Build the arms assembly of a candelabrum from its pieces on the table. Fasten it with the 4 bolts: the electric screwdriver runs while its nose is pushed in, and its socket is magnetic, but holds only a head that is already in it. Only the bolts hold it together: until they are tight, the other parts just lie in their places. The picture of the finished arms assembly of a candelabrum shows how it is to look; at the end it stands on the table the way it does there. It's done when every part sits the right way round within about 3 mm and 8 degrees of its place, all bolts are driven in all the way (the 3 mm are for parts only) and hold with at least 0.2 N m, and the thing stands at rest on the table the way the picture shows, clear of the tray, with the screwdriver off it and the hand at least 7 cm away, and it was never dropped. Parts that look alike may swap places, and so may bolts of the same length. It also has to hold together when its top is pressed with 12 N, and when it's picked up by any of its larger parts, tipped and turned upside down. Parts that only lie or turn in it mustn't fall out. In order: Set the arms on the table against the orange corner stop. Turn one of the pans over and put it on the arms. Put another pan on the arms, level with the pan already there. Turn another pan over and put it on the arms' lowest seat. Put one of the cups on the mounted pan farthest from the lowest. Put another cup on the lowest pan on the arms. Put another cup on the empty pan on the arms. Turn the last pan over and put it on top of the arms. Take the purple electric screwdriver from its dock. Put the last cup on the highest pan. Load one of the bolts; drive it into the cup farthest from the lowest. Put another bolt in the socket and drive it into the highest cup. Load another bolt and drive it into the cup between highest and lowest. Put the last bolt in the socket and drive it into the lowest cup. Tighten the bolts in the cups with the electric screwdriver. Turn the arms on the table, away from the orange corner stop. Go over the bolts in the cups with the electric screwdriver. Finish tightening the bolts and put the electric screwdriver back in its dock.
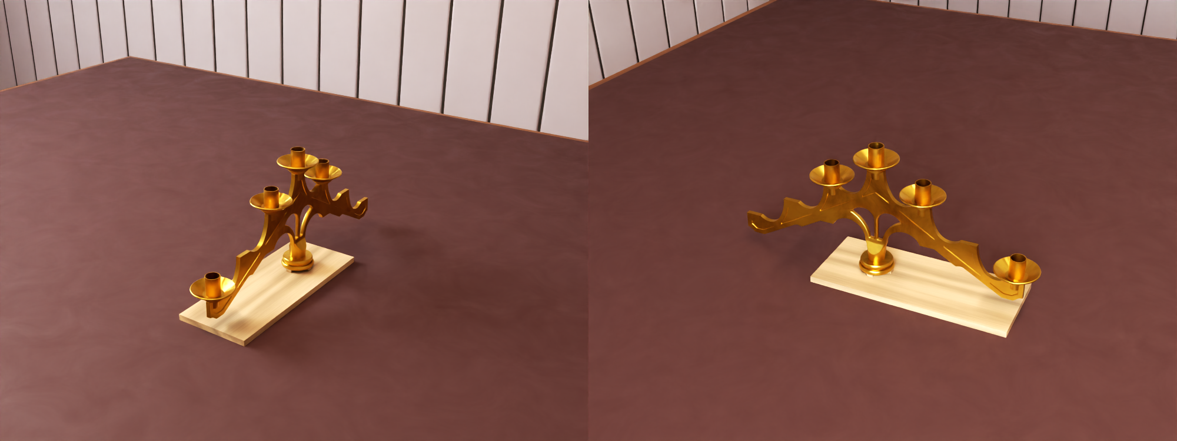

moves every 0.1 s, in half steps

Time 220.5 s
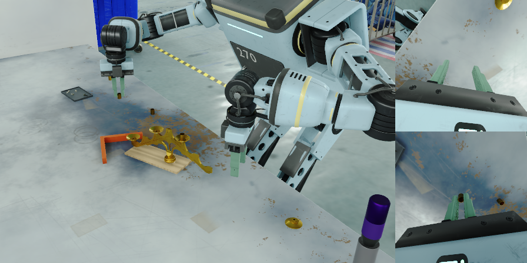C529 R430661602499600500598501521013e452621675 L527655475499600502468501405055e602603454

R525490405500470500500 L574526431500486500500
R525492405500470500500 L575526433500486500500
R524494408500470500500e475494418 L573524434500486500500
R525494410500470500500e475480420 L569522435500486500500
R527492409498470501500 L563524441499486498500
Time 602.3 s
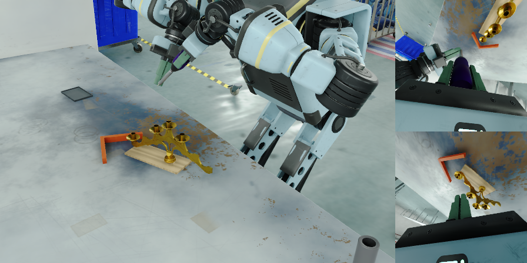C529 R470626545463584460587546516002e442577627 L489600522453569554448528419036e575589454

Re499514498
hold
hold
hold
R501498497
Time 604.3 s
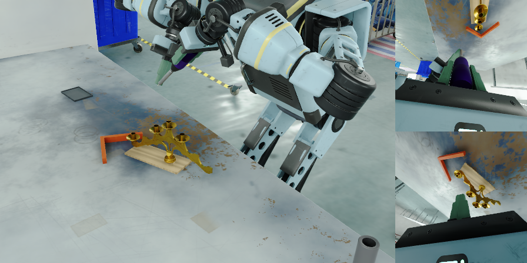C529 R470625544463584461588546516000e442578625 L489600522453570554419490442036e575591455

hold
hold
hold
hold
R500500500501500502514
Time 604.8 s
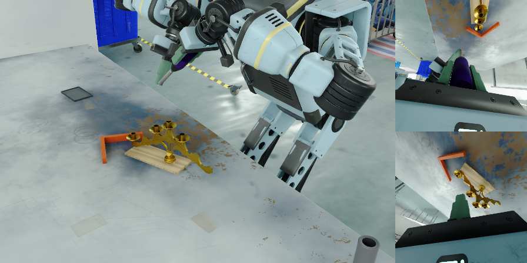C529 R470625544463584461587546516000e442578625 L489600522453570554419491442036e574591455

R500502500500500500511
R500502500500500500500
R500500500
R501498502
R503490509
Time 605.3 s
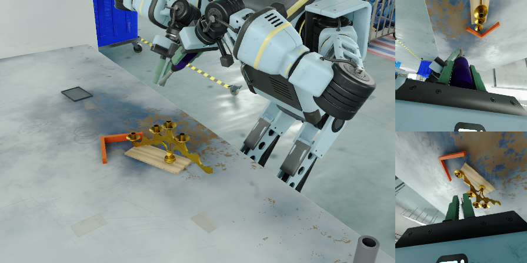C529 R470625544463584461587546516011e442578625 L489600522453570554419491442036e574591455

R506484517
R506480519
R504482518
R503490509
hold
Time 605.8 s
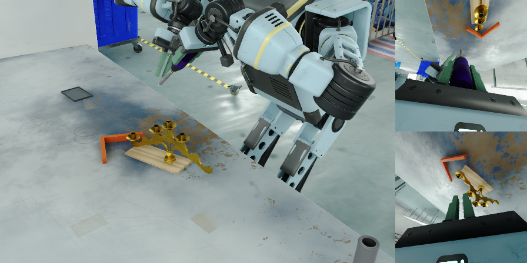C529 R471621549463584460587546516011e442575628 L489600522453570554419491442036e574591455

hold
hold
hold
hold
hold
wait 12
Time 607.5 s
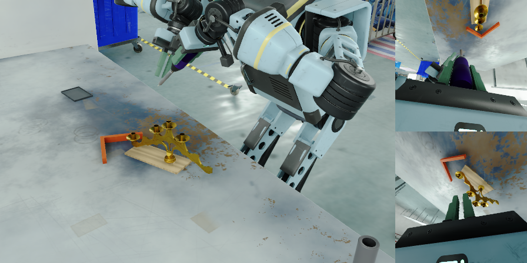C529 R471621548463584461587546516011e442575628 L489600522453570554419491442036e574591455

hold
hold
hold
hold
hold
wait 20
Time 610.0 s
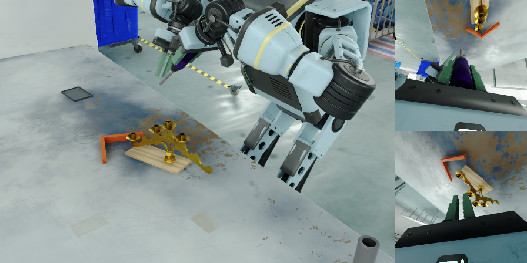C529 R471621548463584461587546516011e442575628 L489600522453570554419491442036e574591455

hold
hold
hold
hold
hold
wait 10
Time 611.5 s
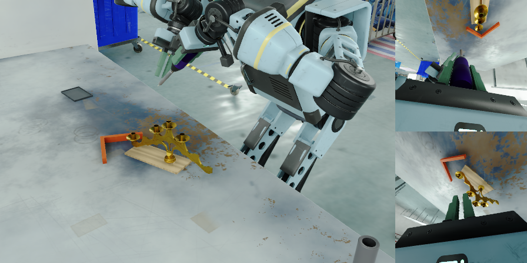C529 R471621548463584461587546516011e442575628 L489600522453570554419491442036e574591455

hold
hold
hold
hold
hold
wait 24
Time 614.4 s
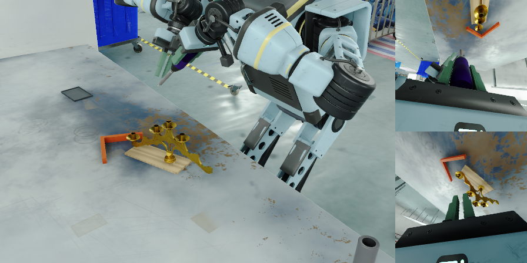C529 R471621548463584461587546516011e442575628 L489600522453570554419491442036e574591455

hold
hold
hold
hold
hold
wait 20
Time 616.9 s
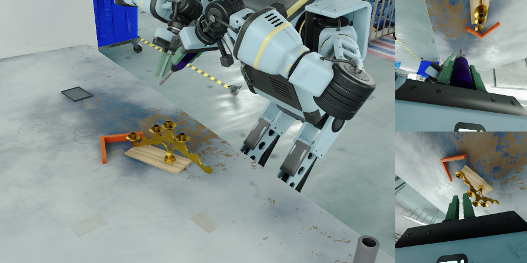C529 R471621548463584461587546516011e442575628 L489600522453570554419491442036e574591455

hold
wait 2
R501496502497502499489
R499486504492510496500
R498470507486520490500
R493448511475534483500
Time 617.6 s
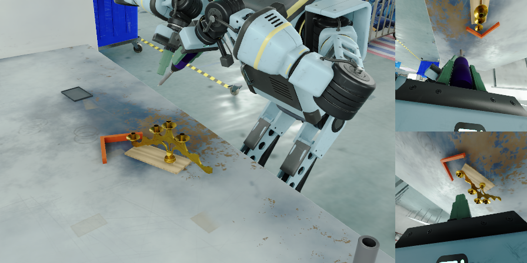C529 R471618549463583459590543507000e442575630 L489600522453570554419491442036e574591455

R490430514464550474500
R487420513454560465500
R489420510450566458500
R490426508446570453500
R491434505444574447500
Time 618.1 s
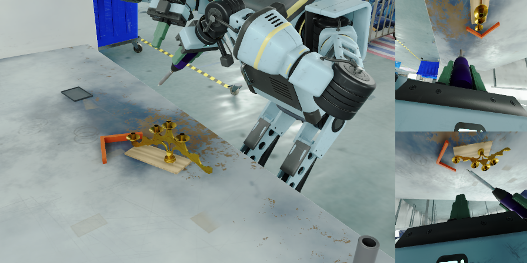C529 R468598553465576446583499445000e441574640 L489600522453570554419491442036e574591455

R492448503442572441500e499510528
R494462500444568439500
R495474497442566435500
R497488491444564432500 L496500501498500501500
R497502486445560430500 L489504504493504498500
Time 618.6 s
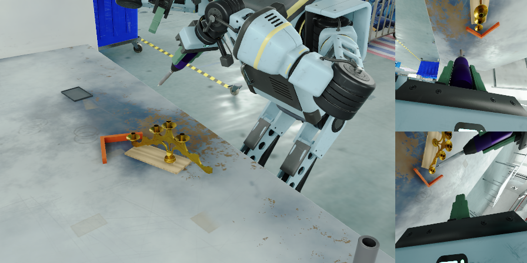C529 R468589552467565432523436427000e440581646 L489600522453570554419491442036e574591455

R500514481446558425500 L475510508484508497500
R501528477446556421500 L454520513472514492500
R501540472446552421500 L437530515462520487500
R503554470448548420500 L429536520456524483500
R508564466449544418500 L425540523454528482500
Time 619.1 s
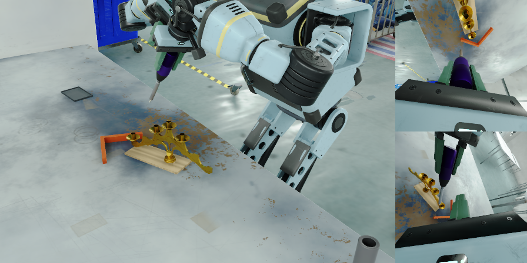C529 R468595545471551419438425475000e441604645 L477606525466585540411486456036e551585463

R511572465451538417500 L424542525453530480500
R511578465455534422500 L424542525454530477500
R511588463462528430500 L426540525461528477500e404466610
R508592461471522444500e570606508 L437532519468524479500
R505590465482512466500 L457518510478518486500
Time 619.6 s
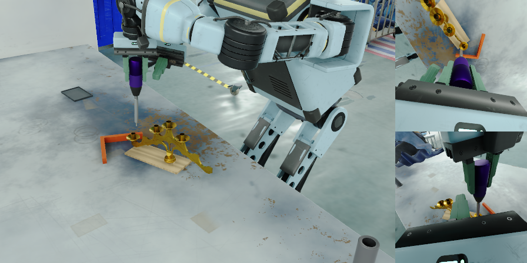C529 R471616535476537410403487521000e457637645 L456617531494599508401495487036e523577490

R504590467490506482500 L477514506487512492500
R504582469
R504574475 L497500499
R504552480
R502532487
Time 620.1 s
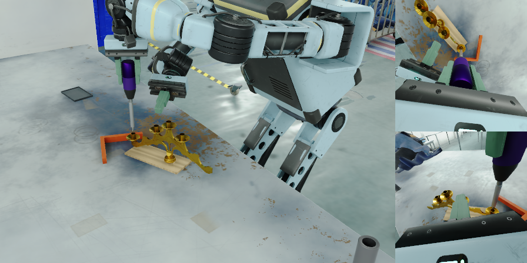C529 R472639526476534409403500526000e468650646 L452620531500600500400500495036e519577496

R501514496
hold
hold
hold
hold
hold
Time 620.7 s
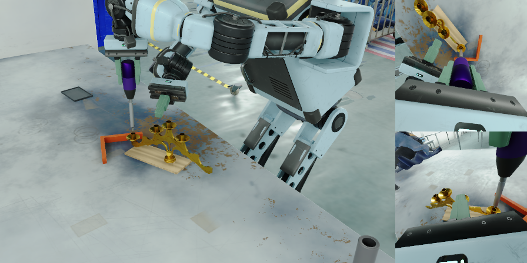C529 R472641526476534409403500525000e469650646 L451620532500600500400500495036e519577496

hold
hold
hold
hold
hold
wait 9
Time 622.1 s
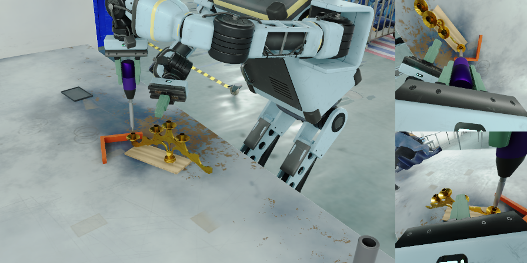C529 R472641526476534409403500526000e469650646 L451620532500600500400500495036e519577496

hold
hold
hold
hold
hold
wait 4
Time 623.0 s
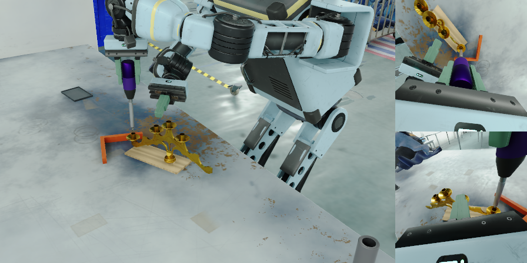C529 R472641526476534409403500525000e469650646 L451620532500600500400500495036e519577496

hold
hold
hold
hold
hold
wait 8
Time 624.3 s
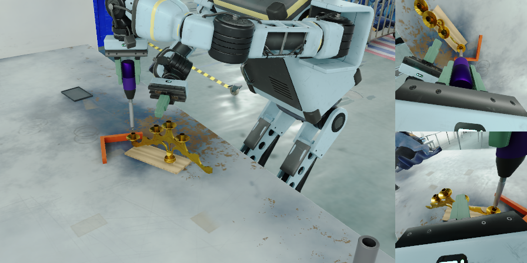C529 R472641526476534409403500525000e469650646 L451620532500600500400500495036e519577496

hold
hold
hold
hold
hold
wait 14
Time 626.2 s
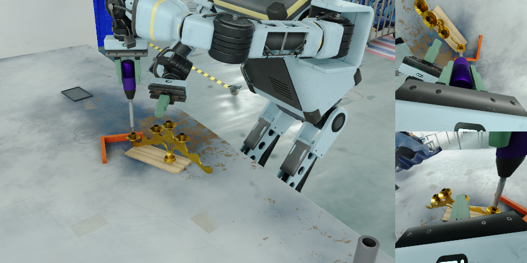C529 R472641526476534409403500525000e469650646 L451620532500600500400500495036e519577496

hold
hold
hold
hold
hold
hold
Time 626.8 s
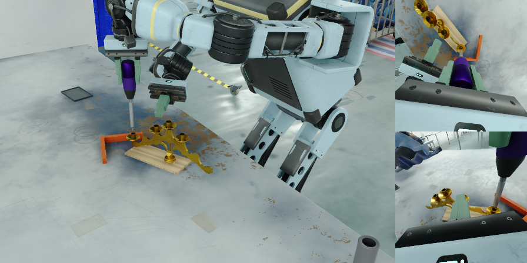C529 R472641526476534409403500525000e469650646 L451620532500600500400500495036e519577496

hold
hold
hold
hold
hold
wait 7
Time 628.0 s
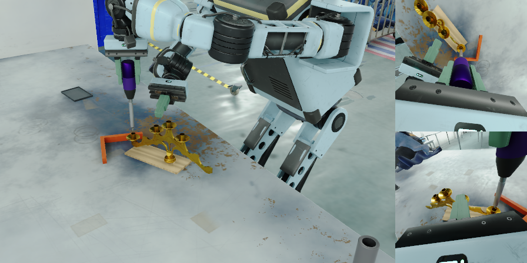C529 R472641526476534409403500525000e469650646 L451620532500600500400500495036e519577496

hold
hold
hold
hold
hold
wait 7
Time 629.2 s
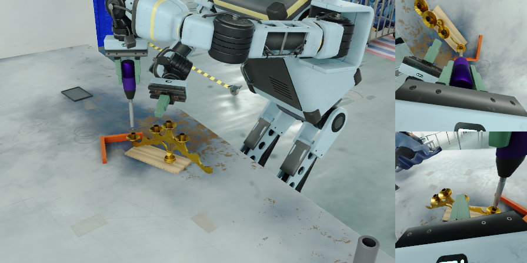C529 R472641526476534409403500525000e469650646 L451620532500600500400500495036e519577496

hold
hold
hold
hold
hold
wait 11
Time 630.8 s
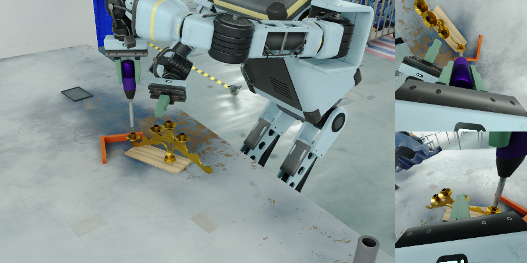C529 R472641526476534409403500525000e469650646 L451620532500600500400500495036e519577496

hold
hold
hold
R500504500502500499500
R498512501506500498500e491494499 L500502500
R494524502509500497500 L500506500
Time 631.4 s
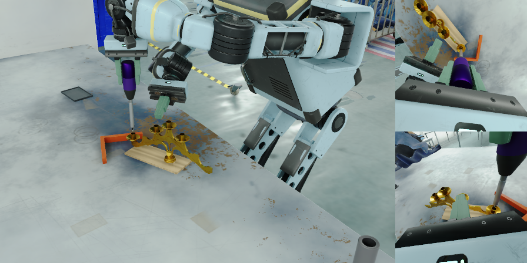C529 R472643526476537410403500525000e468650646 L451620532500600500400500495036e519577496

R491542503517500494500 L501512502
R489554504525500492500 L501514502
R491564503530500490500 L500516500499500498500
R492566503533500491500 L499512498
R491578503535500491500 L499508498
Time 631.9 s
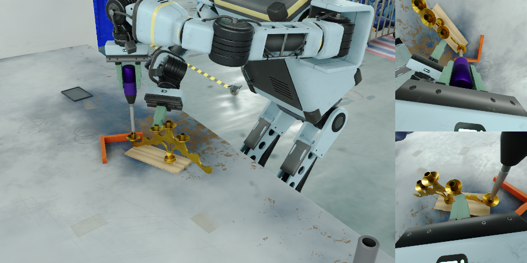C529 R469658528480559422403500526000e465647643 L452624532501600500400501495036e518579496

R489590499535502491500e492494475
R493550498522500495500
R497534503513500496500
R499520503 L501496504
R498510501
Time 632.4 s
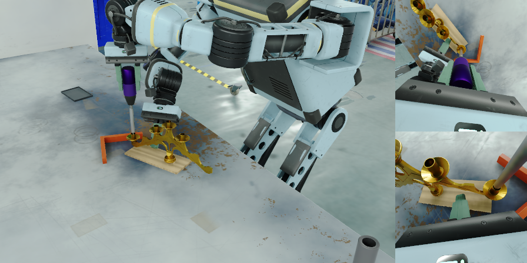C529 R468669527482571431403501526000e464646639 L451625532501600500400501495036e518579496

hold
hold
hold
hold
hold
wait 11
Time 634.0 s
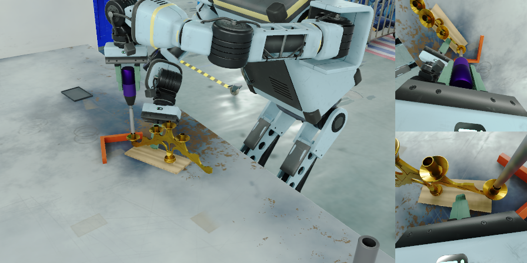C529 R468669527482571431403501526000e464646639 L451625532501600500400501495036e518580496

hold
hold
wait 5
L501500502
hold
hold
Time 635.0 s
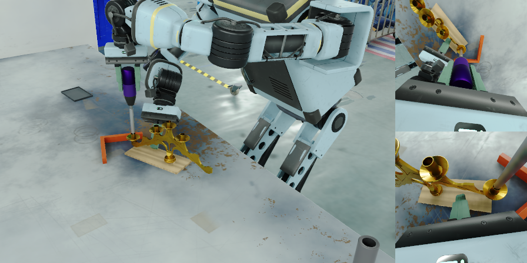C529 R468669527482571431403501526000e464646639 L451625532501600500400501495036e518580496

L498498501
L497498499
L499500498
L502500499
L503498501
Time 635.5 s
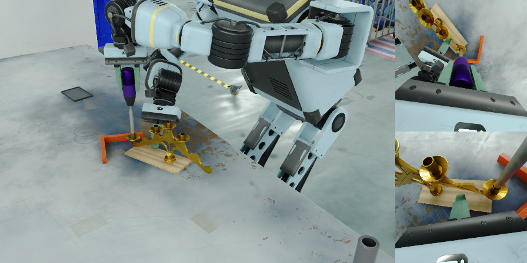C529 R468669527482571431403501526000e464646639 L451625532501600500400501495036e518580496

hold
L500498500
hold
L500500500
hold
hold
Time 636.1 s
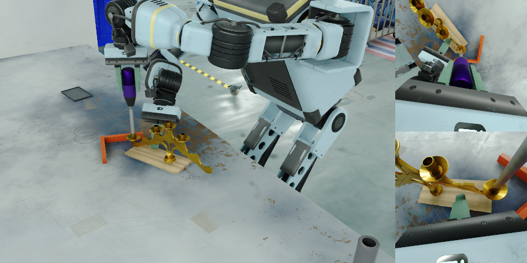C529 R468669527482571431403501526000e464646639 L451625532501600500400501495036e518580496

L500498500
L501500502
hold
L500498500
L501498496
L501498497
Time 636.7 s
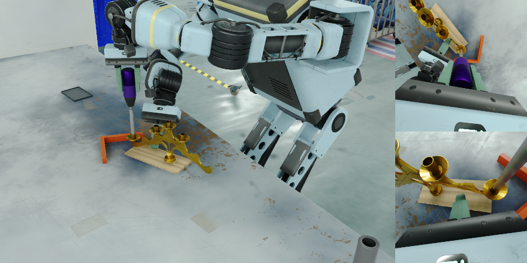C529 R468669527482571431403501526000e464646639 L451626532501600500400501495036e518580496

L501500502
hold
L498498501
L499498498
L502500499
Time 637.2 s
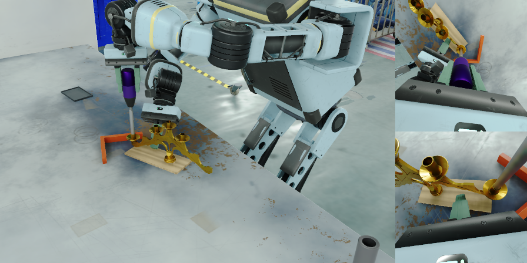C529 R468669527482571431403501526000e464646639 L451626532501600500400501495036e518580496

hold
L499498503
L500498500
hold
hold
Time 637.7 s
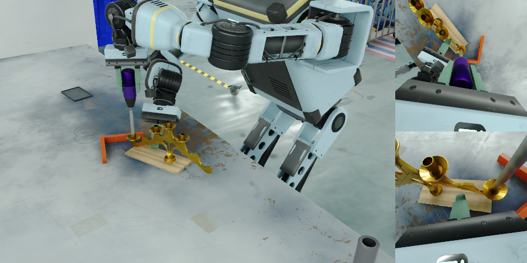C529 R468669527482571431403501526000e464646639 L451626532501600500400501495036e518581496

L500500500
hold
hold
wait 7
L501496502
hold
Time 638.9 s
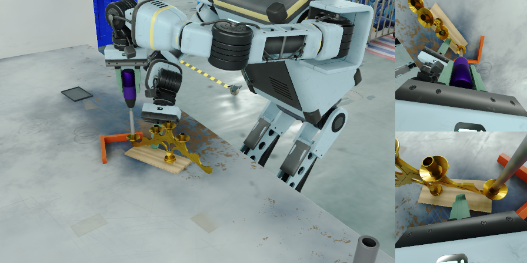C529 R468669527482571431403501526000e464646639 L451626532501600500400501495036e518581496

L500496500
L500498500
L500500500
hold
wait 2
L498498501
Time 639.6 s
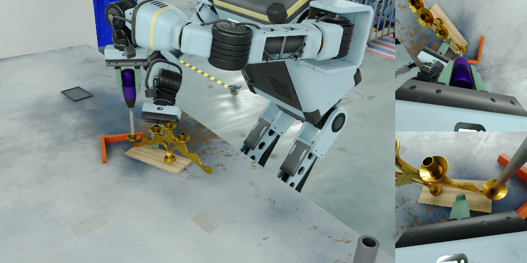C529 R468669527482571431403501526000e464646639 L451627532501600500400501495036e518581496

L498500501
L500500500
hold
L502498499
hold
L501500502
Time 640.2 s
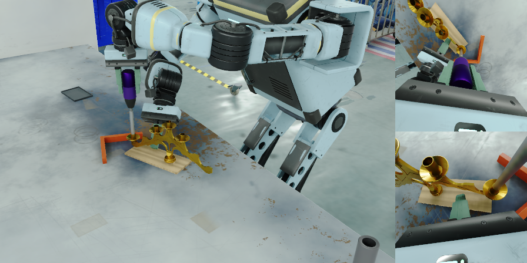C529 R468669527482571431403501526000e464646639 L451627532501600500400501495036e518581496

hold
hold
L501498497
hold
L501500502
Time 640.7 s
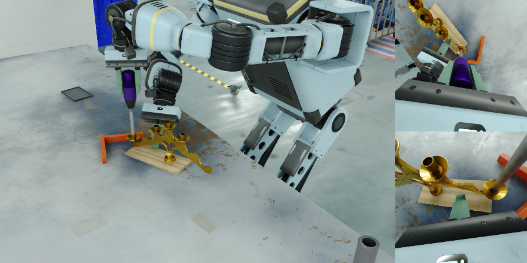C529 R468669527482571431403501526000e464646639 L451627531501600500400501495036e518581495

hold
L500498500
hold
L502498499
L501500502
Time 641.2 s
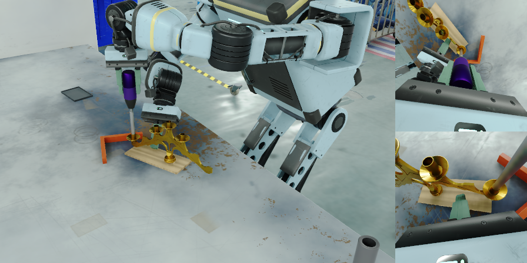C529 R468669527482571431403501526000e464646639 L451627532501600500400501495036e518581495

L498500501
hold
L502498499
hold
L502500499
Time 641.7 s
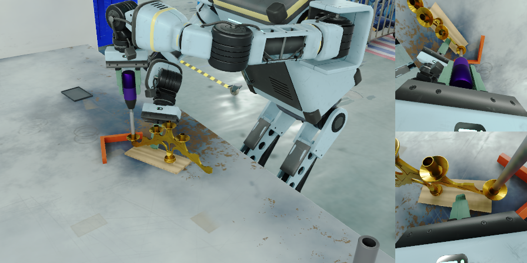C529 R468669527482571431403501526000e464646639 L451628532501600500400501495036e518581495

L500500500
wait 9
L500496500
hold
hold
hold
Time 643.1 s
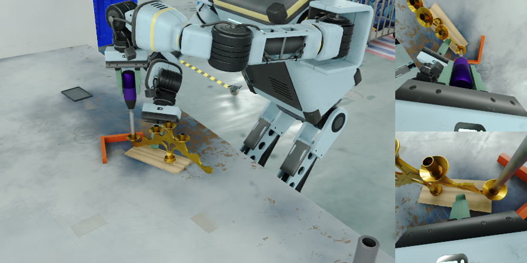C529 R468669527482571431403501526000e464646639 L451628532501600500400501495036e518581495

L498500501
hold
hold
L504498499
L503498501
